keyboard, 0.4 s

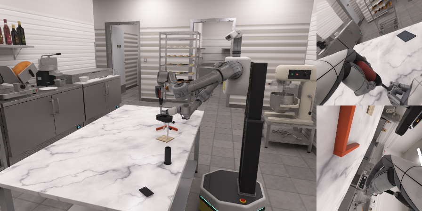R 26 559 1881, -83 25 50, -53 -6 -85, 0, tips 19 45 122, 20 56 123, 7 48 69, -11 46 61. L 24 397 1877, 2 100 3, 28 3 -96, 28, tips 16 -32 133, 25 -77 135, 7 -76 135, -11 -72 131. Base. Camera 1424, 0 24 97, 100 0 0

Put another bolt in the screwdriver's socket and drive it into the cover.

L> d1 r4 x15
